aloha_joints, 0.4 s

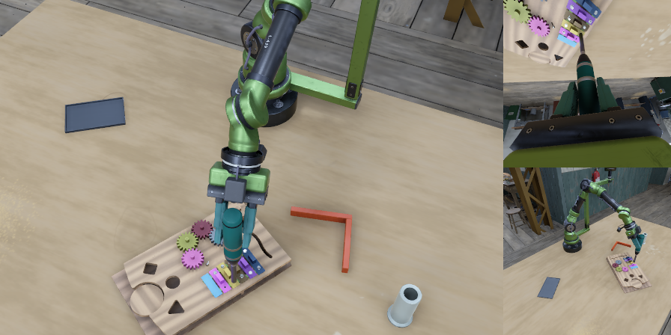R joints -62 26 -54 102 -133 -36 165, 501 161 196, 55 13 -82, -24 97 -1, 37. Camera 936 397 993, -57 -26 -78, -42 91 0
[-1.081, 0.455, -0.948, 1.778, -2.323, -0.628, 2.878, 0.39]

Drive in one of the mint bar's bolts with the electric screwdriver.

[-0.885, 0.357, -0.742, 1.834, -2.200, -0.605, 2.396, 0.00]
